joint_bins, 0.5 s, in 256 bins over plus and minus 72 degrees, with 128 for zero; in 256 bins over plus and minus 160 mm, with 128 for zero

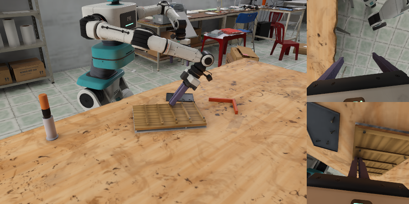R joints 87 16 -113 45 -74 106 0, 483 -258 43, -51 -26 -82, 46 -89 -1, 6. L joints 103 67 -115 121 -93 77 -50, 376 299 62, 0 1 -100, -97 23 0, 116. Torso joints 305. Base. Camera 751 -1279 580, -30 84 -45, 94 34 0

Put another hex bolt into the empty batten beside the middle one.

128 128 128 127 128 128 128 42 128 128 128 128 128 128 128 231 128 128 128 128
